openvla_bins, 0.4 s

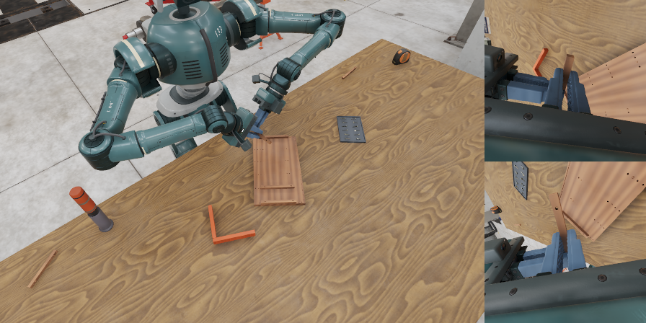R 49 -93 959, 60 10 79, -51 81 28, 8. L 41 -117 979, -50 81 29, 60 10 79, 8. Base. Camera 851, -7 -64 -76

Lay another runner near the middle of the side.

128 128 128 128 128 128 1 128 128 128 128 128 128 70 128 128 128
